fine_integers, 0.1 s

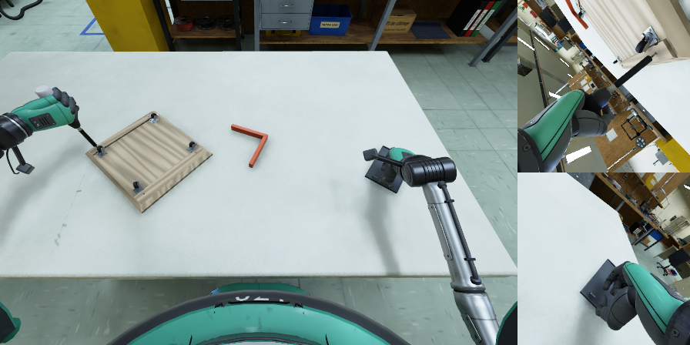R 454 -357 27, 7 -3 -100, 91 -41 8, 2, tips 17 35 106, 18 60 108, 7 44 74, -10 40 66, -22 39 59. L 609 529 166, 96 27 -11, -25 96 15, 0, tips 35 -64 102, 20 -38 67, 5 -36 67, -10 -33 62, -22 -32 60. Base. Head 0 52. Camera 111 0 562, 54 0 -84, 0 -100 0
45386,-35705,2670,25880,16653,648,201,1735,3456,10618,1839,5955,10783,655,4360,7419,-1022,4013,6572,-2161,3919,5942,60914,52937,16632,-1019,16828,3177,0,3460,-6397,10232,2003,-3812,6674,542,-3650,6706,-978,-3293,6236,-2222,-3154,5979,0,0,0,12,9075

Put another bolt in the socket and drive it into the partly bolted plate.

45374,-35720,2692,25880,16654,652,207,1743,3504,10622,1836,5966,10781,652,4358,7427,-1014,4028,6558,-2145,3915,5938,60841,53068,16816,-1051,16794,3164,0,3452,-6557,10226,2037,-4608,5576,563,-4544,6195,-1119,-4204,5554,-2207,-4137,4804,4,10,0,27,9076
